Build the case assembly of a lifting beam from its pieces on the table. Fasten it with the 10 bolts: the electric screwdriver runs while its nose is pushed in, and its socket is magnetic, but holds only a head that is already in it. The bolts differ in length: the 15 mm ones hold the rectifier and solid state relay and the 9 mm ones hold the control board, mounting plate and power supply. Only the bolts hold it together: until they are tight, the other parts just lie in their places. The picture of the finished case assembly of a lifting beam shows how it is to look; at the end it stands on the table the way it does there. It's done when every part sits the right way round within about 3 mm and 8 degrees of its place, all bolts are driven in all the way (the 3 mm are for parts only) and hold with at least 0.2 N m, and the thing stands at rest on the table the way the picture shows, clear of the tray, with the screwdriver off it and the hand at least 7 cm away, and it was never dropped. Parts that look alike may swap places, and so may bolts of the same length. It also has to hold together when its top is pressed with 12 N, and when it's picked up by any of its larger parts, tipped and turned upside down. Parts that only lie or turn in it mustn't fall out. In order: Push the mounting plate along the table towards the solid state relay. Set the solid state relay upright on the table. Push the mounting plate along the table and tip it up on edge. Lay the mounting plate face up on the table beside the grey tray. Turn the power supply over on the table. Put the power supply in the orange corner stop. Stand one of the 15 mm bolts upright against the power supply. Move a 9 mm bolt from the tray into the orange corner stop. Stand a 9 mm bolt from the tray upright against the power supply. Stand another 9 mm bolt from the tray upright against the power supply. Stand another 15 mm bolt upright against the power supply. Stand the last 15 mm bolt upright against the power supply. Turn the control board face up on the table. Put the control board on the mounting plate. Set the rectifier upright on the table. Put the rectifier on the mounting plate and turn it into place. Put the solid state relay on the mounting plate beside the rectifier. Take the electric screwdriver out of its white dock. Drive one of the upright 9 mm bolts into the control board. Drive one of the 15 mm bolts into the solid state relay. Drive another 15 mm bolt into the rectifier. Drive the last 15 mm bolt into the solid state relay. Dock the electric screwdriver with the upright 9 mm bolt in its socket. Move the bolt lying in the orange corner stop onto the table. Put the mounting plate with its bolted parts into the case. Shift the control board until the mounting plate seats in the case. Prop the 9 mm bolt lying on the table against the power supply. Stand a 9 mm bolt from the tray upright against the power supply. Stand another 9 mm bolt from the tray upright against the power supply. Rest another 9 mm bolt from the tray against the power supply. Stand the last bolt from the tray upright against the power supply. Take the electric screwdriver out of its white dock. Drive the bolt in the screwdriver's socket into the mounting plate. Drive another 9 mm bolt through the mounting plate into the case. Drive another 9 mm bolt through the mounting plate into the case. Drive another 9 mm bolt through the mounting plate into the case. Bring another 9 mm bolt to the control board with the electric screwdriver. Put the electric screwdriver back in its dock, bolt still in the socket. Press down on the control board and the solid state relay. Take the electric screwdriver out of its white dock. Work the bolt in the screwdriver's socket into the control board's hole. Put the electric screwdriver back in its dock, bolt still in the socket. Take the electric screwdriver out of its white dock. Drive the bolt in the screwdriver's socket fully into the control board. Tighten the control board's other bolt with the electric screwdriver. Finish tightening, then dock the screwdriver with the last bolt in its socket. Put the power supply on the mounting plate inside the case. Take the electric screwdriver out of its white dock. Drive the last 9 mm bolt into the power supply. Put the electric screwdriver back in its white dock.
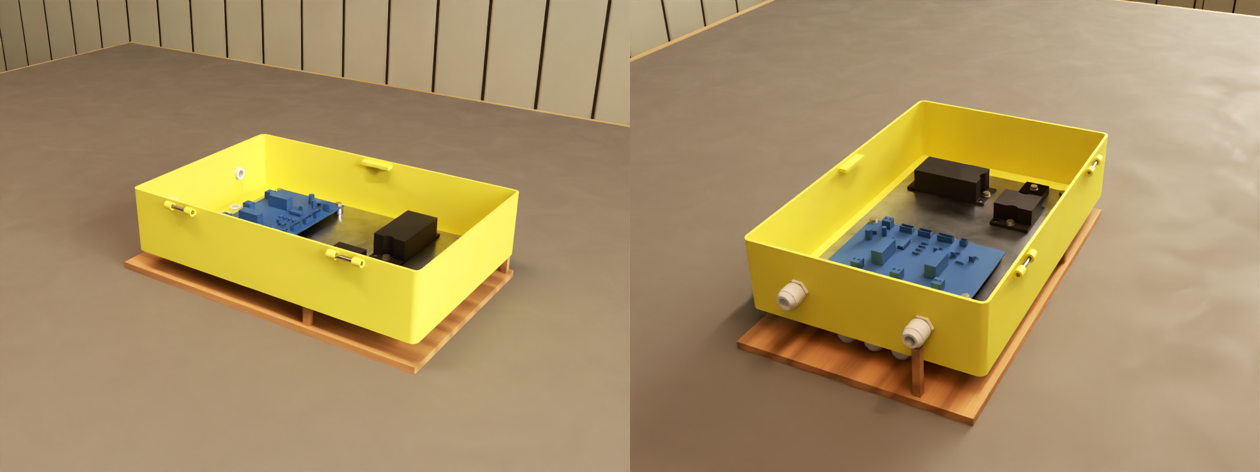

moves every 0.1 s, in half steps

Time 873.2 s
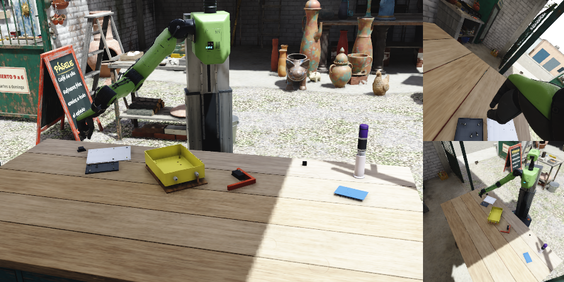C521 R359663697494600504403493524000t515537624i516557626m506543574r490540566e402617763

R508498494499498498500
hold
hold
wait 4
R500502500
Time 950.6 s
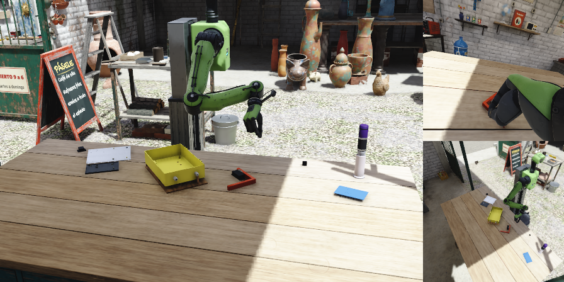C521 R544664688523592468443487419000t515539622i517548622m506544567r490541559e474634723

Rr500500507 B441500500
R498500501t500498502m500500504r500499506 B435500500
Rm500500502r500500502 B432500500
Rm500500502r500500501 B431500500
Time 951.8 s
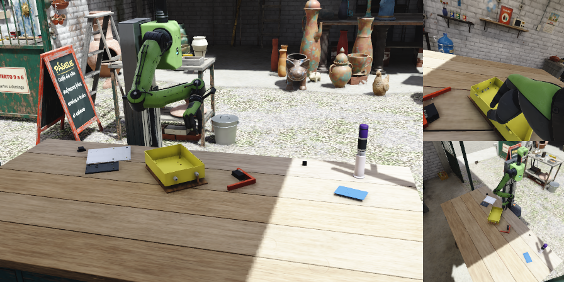C521 R481663706523592468442487419000t515536624i516557625m506544574r490540566e411634740

R501502497498502501500 B500500492
R488504494496504502500 B501500482
R472504493496508502500 B501500471
R463506493495510503500 B500500461
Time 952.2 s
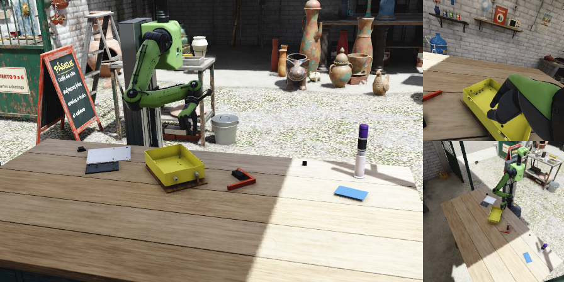C521 R472664702520592465437485424000t515536624i516557625m506544574r490540566e405633740

R463508493495510503500 B500500452
R467508496495510503500 B500500445
R468506498495510503500 B500500438
R471508498495508504500 B500500431
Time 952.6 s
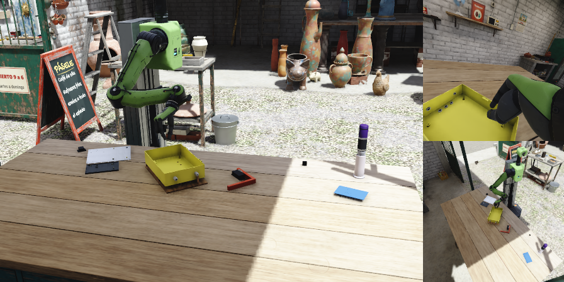C521 R442666696510590458422481441000t515536624i516557625m506544574r490540566e385630744

R471508500497508504500 B500500425
R474508501496506502500 B500500420
R479504503496506502500 B500500418
R485504505 B500500415
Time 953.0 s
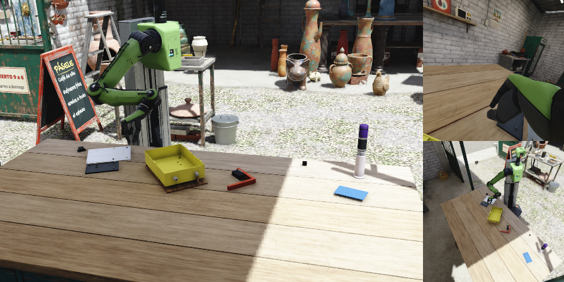C521 R403667696496589455409478464000t515536624i516557625m506544574r490540566e360628755

R489502505498504501500 B500500414
R493502503 B500500414
B500500416
R502498499 B500500418
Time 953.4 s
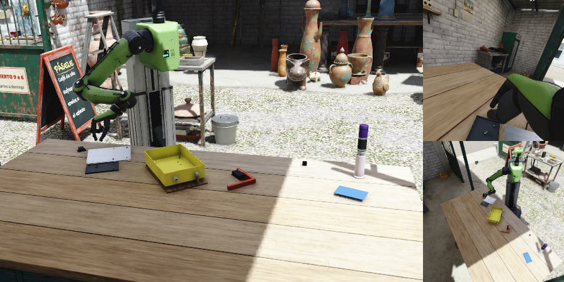C521 R365668706484589457403477489000t515536624i516557625m506544574r490540566e338628774

R505496497500498500500 B500500423
R510496493502496499500 B500500428
R514494491502496499500 B500500433
R516492488501496497500 B500500440
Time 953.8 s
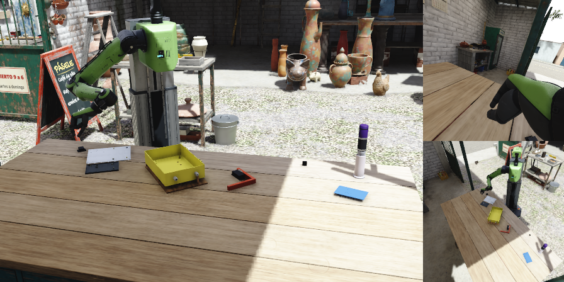C521 R340667719478589461403478506000t515536624i516557625m506544574r490540566e325628792

R519492484501494497500 B500500448
R520492482502492495500 B500500457
R522490481502492495500 B500500466
R525490477502492495500 B500500475
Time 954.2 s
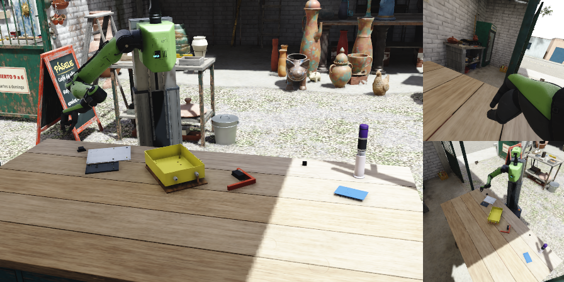C521 R326665729477591465403481516000t515536624i516557625m506544574r490540566e321630803

R524492475501490493500 B500500485
R526492475499490494500
R525492477500490496500
R520494482500492496500
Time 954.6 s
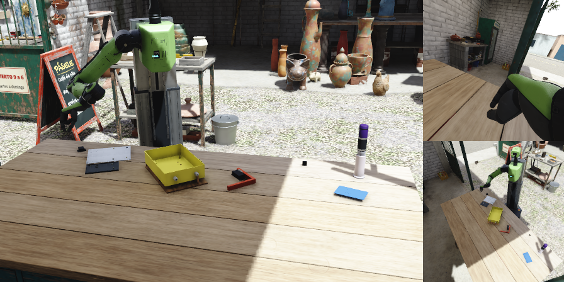C521 R328664726482592464402485511000t515536624i516557625m506544574r490540566e323633803

R513498490501494497500
hold
R502500499
hold
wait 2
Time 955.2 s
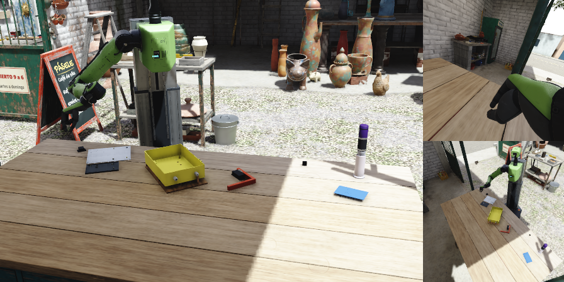C521 R330664725484592464401487509000t515536624i516557625m506544574r490540566e324634802

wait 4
R502500499
R506500495504494500500
R510502489509486500500
R515506484513480500500
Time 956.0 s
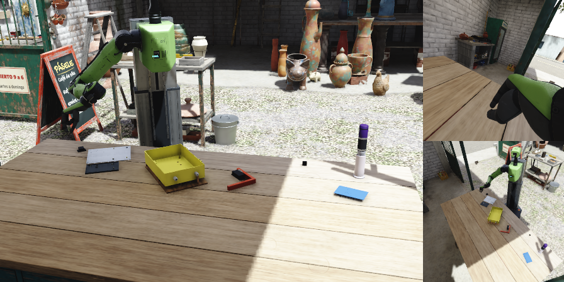C521 R331664723486593467401486502000t515536624i516557625m506544574r490540566e325635802

R519510480518474500500
R523512478518470500500
R525512477518468500500
R527514478518468500500
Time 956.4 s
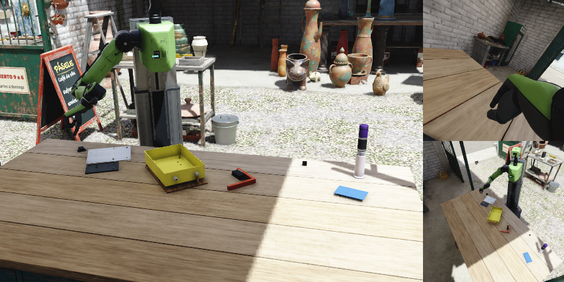C521 R336667719492597478403487479000t515536624i516557625m506544574r490540566e328638800

R527518478518468500500
R528522480516466501500
R529526482516466501500
R532530483513466500500
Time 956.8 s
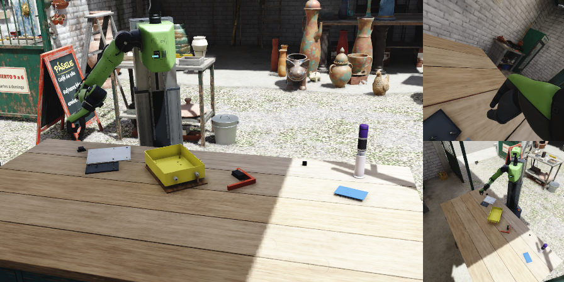C521 R342672716495599488411490455000t515536624i516557625m506544574r490540566e333641798

R533534482513464500500
R532540483513464500500
R530546484512466501500
R529556486508468498500
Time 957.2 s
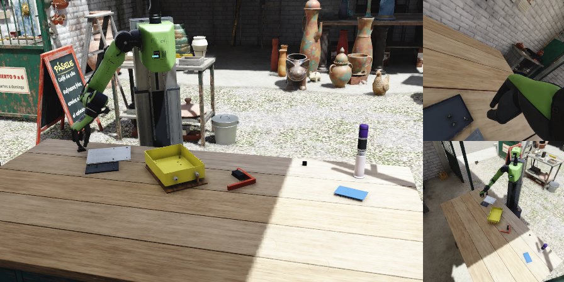C521 R348680713496600496425495434000t515536624i516557625m506544574r490540566e338646799

R526564490507472497500
R519564493505478497500
R511558495503486496500
R507546497501492497500
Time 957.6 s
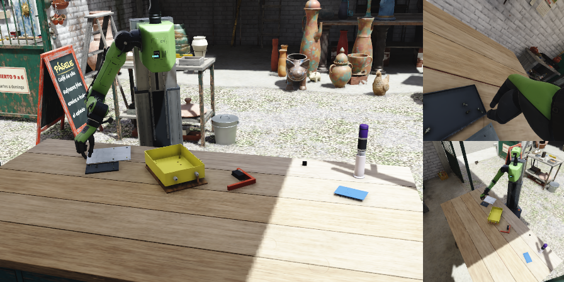C521 R352693712499600500435499424000t515536624i516557625m506544574r490540566e343649801

R504534498501496497500
R502524499501498497500
R500518500
R500510500
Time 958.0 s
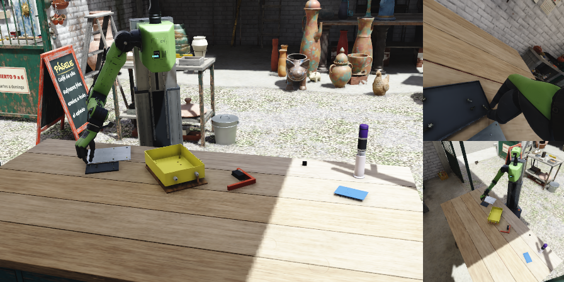C521 R352698711500600500437500423000t515536624i516557625m506544574r490540566e345651802

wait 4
Rt500501500
Rt501505499i501496499m500500499r500500499
Rt501510497i501491497m500500497r500500497
Rt501509497i501491497
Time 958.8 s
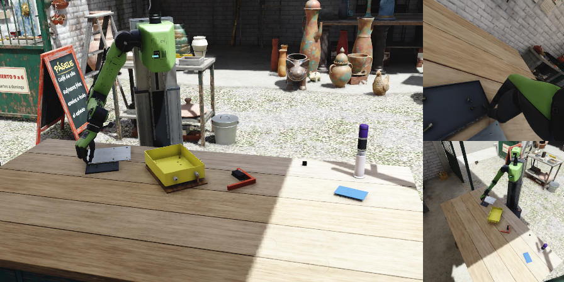C521 R352698711500600500436500423000t515541623i516554624m506544573r490540565e345651802

R500500500500498500500t501507498i501494498m500500497r500500497
Rm500500497r500500497
Rm500500497r500500497
Ri501494498m500500497r500500497
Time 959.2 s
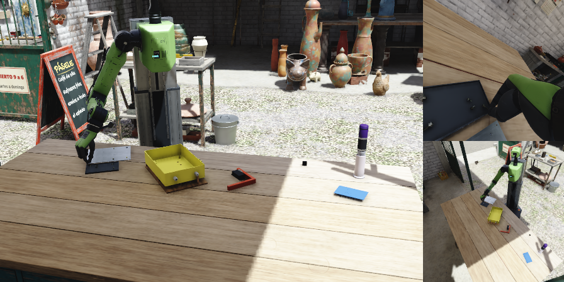C521 R352698711500600500437500422000t516542623i517553624m506544569r490540561e345651802

Rt499496501i499503501m500500502r500500505
Rm500501504
hold
Rm500500502
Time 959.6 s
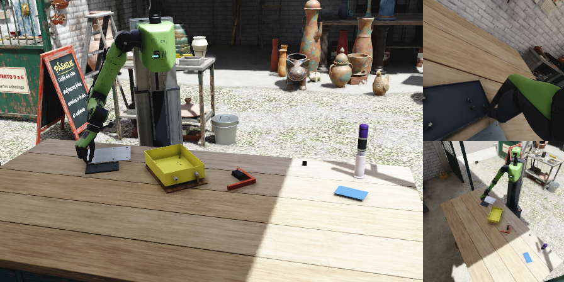C521 R352698711500600500437500422000t515538624i516556625m506545572r490540566e345651802

Rm500500501
Rm500499501
Rm500499501
hold
Rm500500501
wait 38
R502500495
R507500486
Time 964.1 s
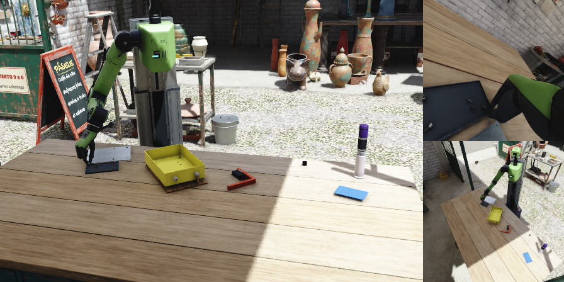C521 R352698711500600500437500422000t515538624i516556625m506544574r490540566e345651802

R508502483499498498500
R505508491
R502510499
R500510500502500499500
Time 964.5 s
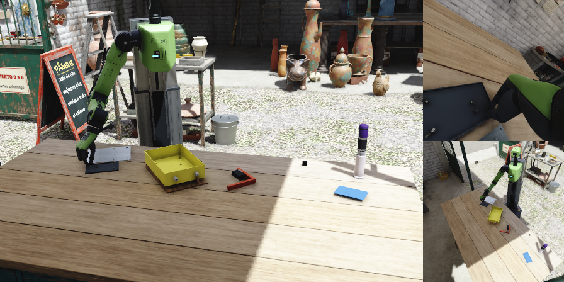C521 R353699709501600500438501422000t515538624i516556625m506544574r490540566e346651800

hold
hold
Rt501500500
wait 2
Rt502499501
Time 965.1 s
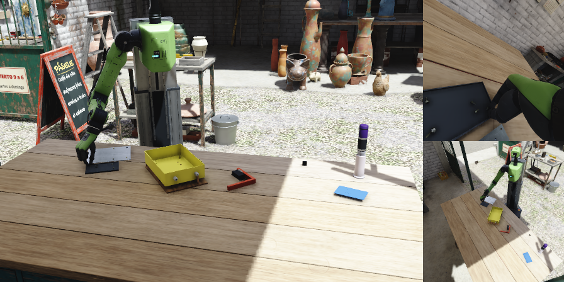C521 R353700709501600501438501422000t514538624i516556625m506544574r490540566e347651800

hold
hold
R501498502
hold
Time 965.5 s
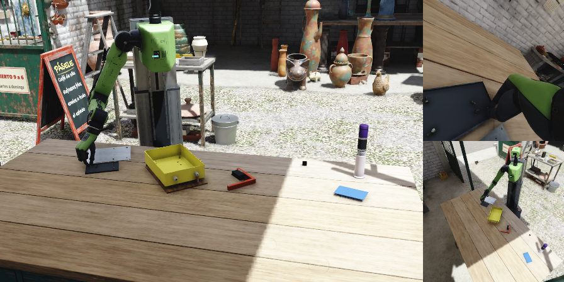C521 R353700709501600501438501422000t516538625i516556625m506544574r490540566e347652800

R500498500t499500500
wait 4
R502500499
R503502496
R506502495500498500500
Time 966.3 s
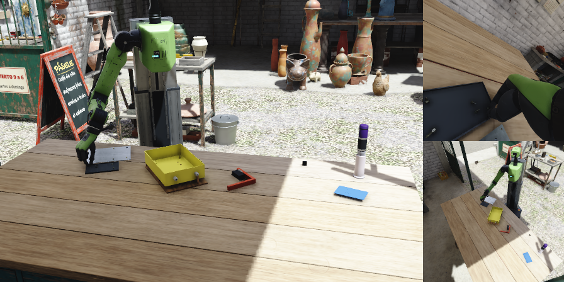C521 R353700709501600501438501422000t515538625i516556625m506544574r490540566e347652800

R509500491499498498500
R509498491
R509500491
R508500494502498499500
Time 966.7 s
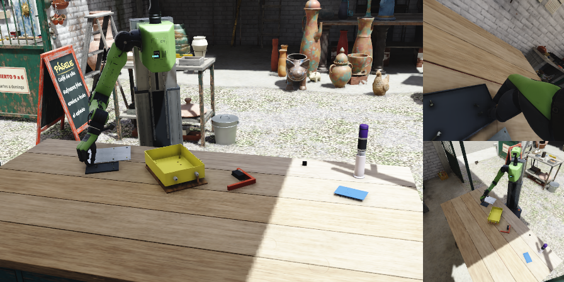C521 R355700707503600500439502421000t515538625i516556625m506544574r490540566e349652798

R510500493
R510500493500498500500
R510500493499498498500
R508500494
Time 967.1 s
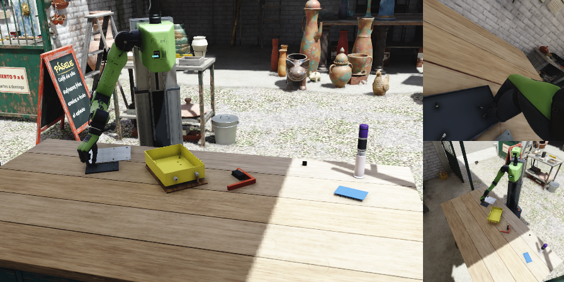C521 R357700705503600501440503420000t515538625i516556625m506544574r490540566e351652797

R507498492
R503498496
R500494500
R499486503
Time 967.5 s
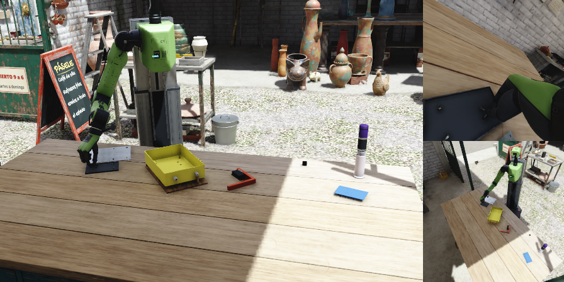C521 R358699705504600501440503420000t515538625i516556625m506544574r490540566e351653796

R499480503
R498486501501502502500
R500496500
R502500499500500500500
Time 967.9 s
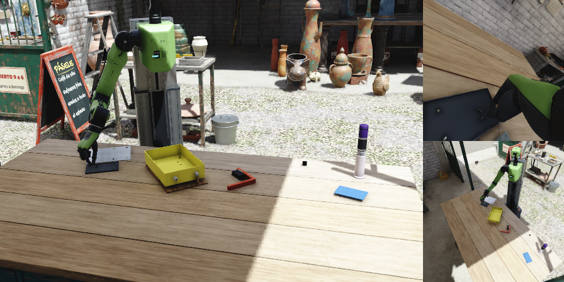C521 R358697705503600501439503421000t515538625i516556625m506544574r490540566e351652796

hold
hold
R499500503
R497502512
R495504518
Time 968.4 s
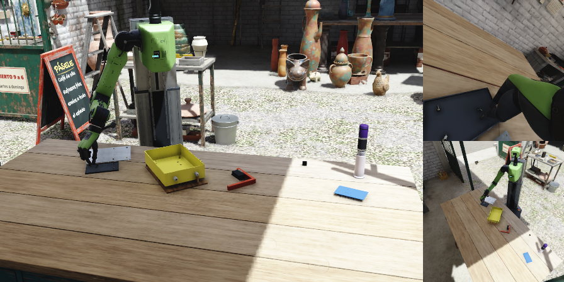C521 R358697706503600501440502420000t515538625i516556625m506544574r490540566e350652797

R498502514
hold
hold
R500502500
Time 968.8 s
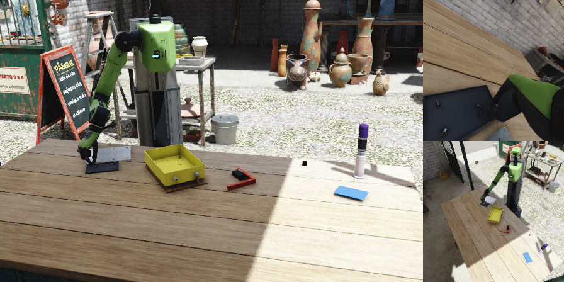C521 R357697708503600501439502420000t515538625i516556625m506544574r490540566e349652799

hold
hold
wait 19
R500498500
R500494500500500500500
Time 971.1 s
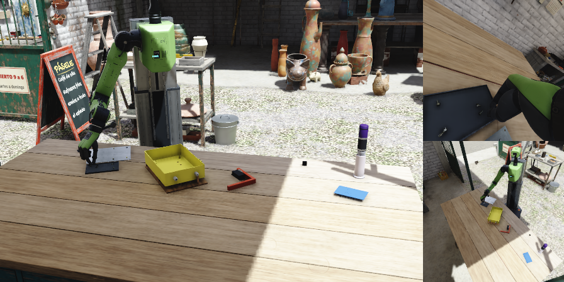C521 R357697708503600501439502420000t515538625i516556625m506544574r490540566e349652799

R500492500
R501488502500502500500
R501484502
R500478500499500503500
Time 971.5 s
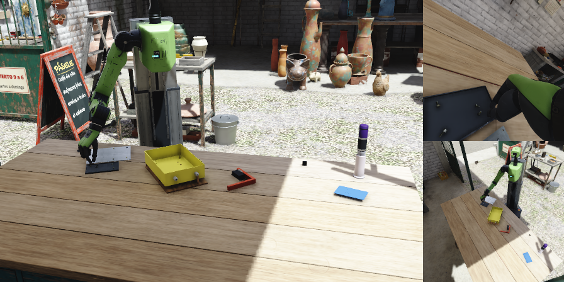C521 R357695708502600500439502421000t515538625i516556625m506544574r490540566e349652798

R500478500
R500482500
R500490500
hold
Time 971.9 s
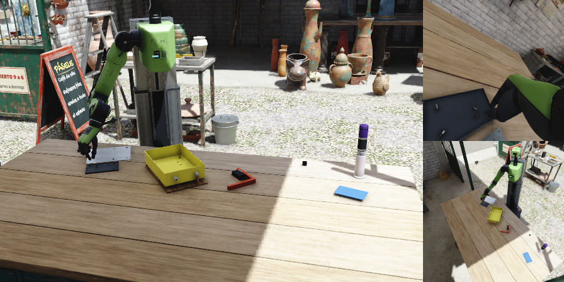C521 R357692708501600500439501421000t515538625i516556625m506544574r490540566e348651798

R500498500500500500500
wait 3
Rt500499500i500502501
Rt499490502i498513503
Rt499474502i498526503
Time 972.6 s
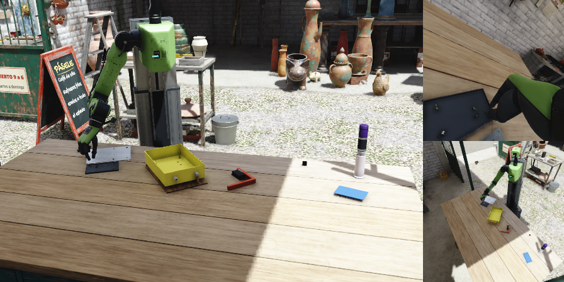C521 R357691708501600500439500421007t515533626i515564627m506544574r490540566e348651798

Rt500464501i498539499
Rt501466498i499533496
Rt501476497i501523496
Rt500484496
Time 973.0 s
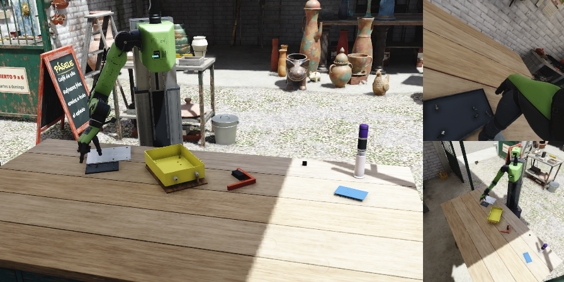C521 R357691708501600500439501421065t515494625i514603624m506544574r490540566e348651798

hold
hold
hold
hold
R500498500
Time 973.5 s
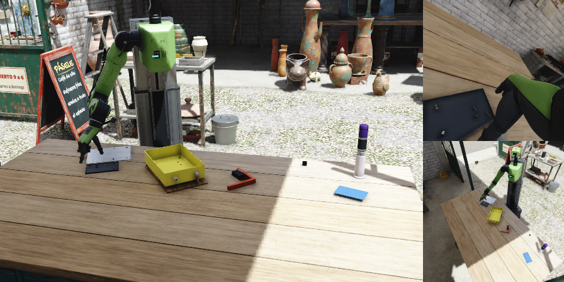C521 R357691708501600500439501421072t515487623i515604624m506544574r490540566e348651798

R500490500
R498482501501502502500
R491476509501508502500
R482478517499514503500t500510502i500495501
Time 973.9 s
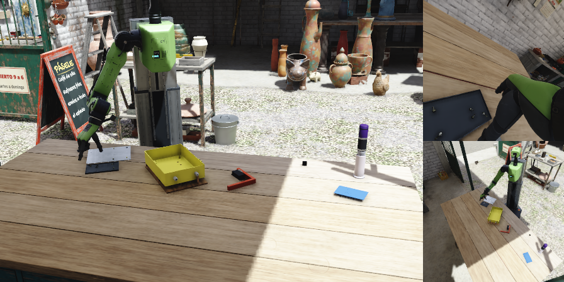C521 R356688709500600500436500423071t515488623i515604624m506544574r490540566e347651797

R477488522498516501500t500516501i500488501
R479496521500516500500t500516498i500488500
R487500515t500511494
Rt501511487i500491488
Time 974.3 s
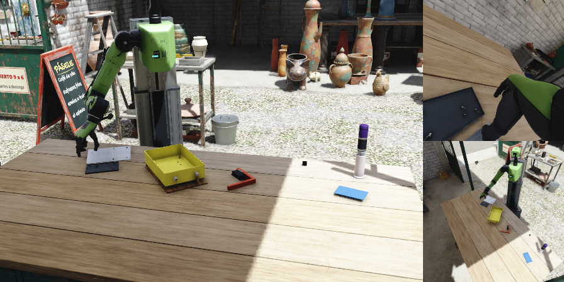C521 R352687712499600500430499429045t515507620i515589625m506544574r490540566e343649799

Rt501510485i501488482
R500500500500500500500t501512488i501490484
Rt501512494i501491493
R500502500t501510498i501490499
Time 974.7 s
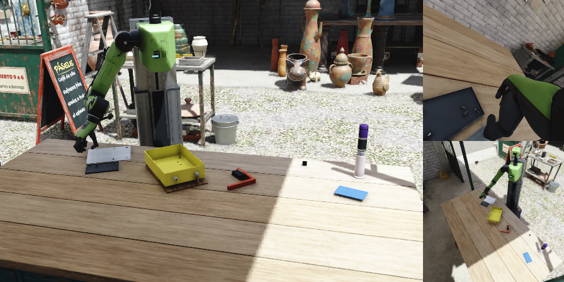C521 R352687712499600500430499429022t517522607i516574608m506544574r490540566e343649799

R500512500t501510500i501488500e500512500
R500528500i502488500e500530500
R500542500i501495500e500544500
R502544499t500505500i500496500e502546499
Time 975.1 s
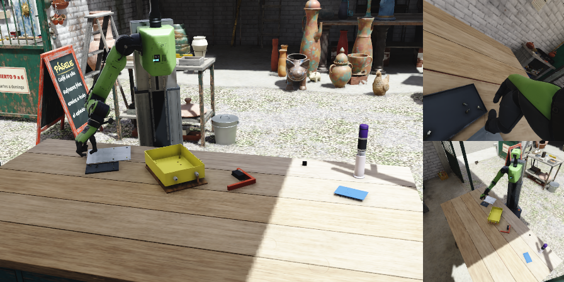C521 R352693712499600500430499429008t517530607i518562608m506544574r490540566e343654799

R502536499t500498499i500497499e502538499
R502520499t500504496i502488495m500500498r500500498
Rt502513492i504483490m500500497r500500497
Rt502518491i504483489m500500497r500500497
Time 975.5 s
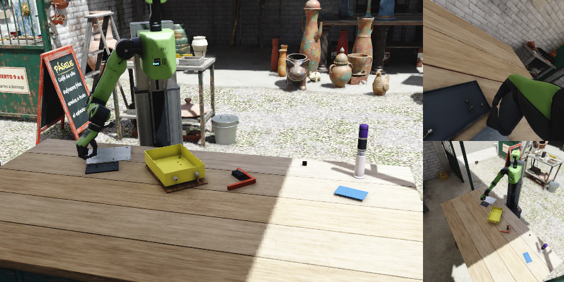C521 R352697712500600500430499429000t518538602i520550602m507544572r490540563e343659799

Rt500498502i498509505m500500502r500500502
Rm500500502
hold
Rt499497502m500500501
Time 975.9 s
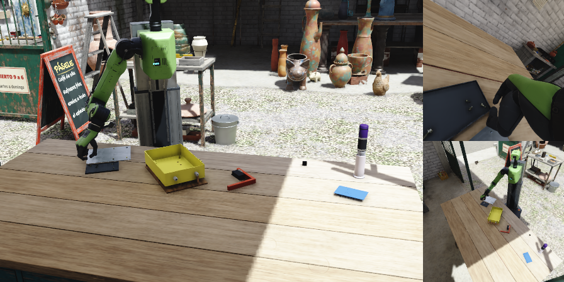C521 R352697712500600500430500429003t518534605i518560608m507544574r490540566e343659799

Ri500501500
Rt500500501
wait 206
R500496500
R500494500
R500488500
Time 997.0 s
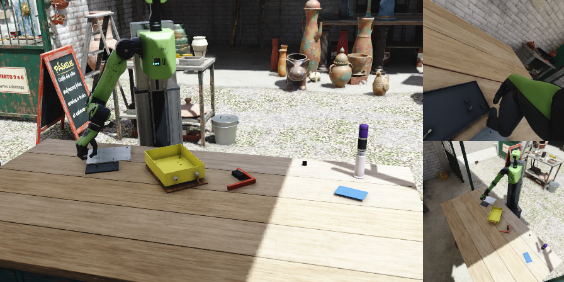C521 R352696712499600500430499429003t518534606i518560608m507544574r490540566e343659799

R501484502499500503500
R500478500
R500478500499502503500
R502484499
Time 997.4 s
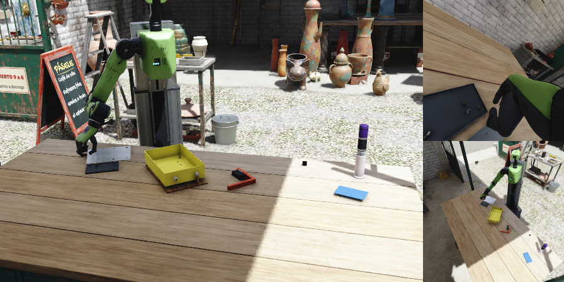C521 R352692712498600499429498430003t518534606i518560608m507544574r490540566e342658798

hold
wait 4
Rt500497505i498505506
Rt500484514i497518515
Rt500469517i496535516
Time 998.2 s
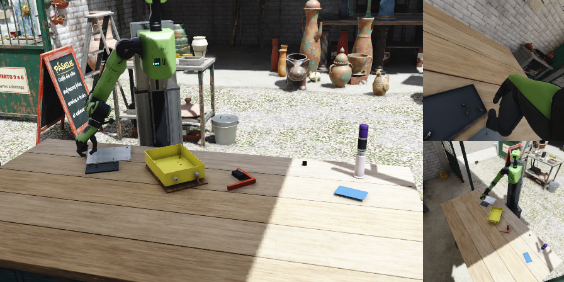C521 R352692712498600499429498430011t518529613i516567616m507544574r490540566e342658798

Rt500465512i498535509
Rt499473504i501526500
Rt498484499
Rt498492498
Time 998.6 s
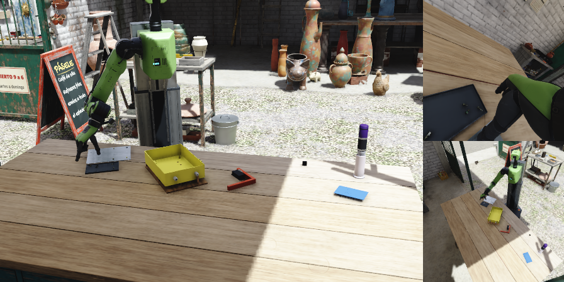C521 R352692712498600499429498430066t517492624i515603625m507544574r490540566e342658798

Ri500503499
hold
hold
Rt500499500
R500498500
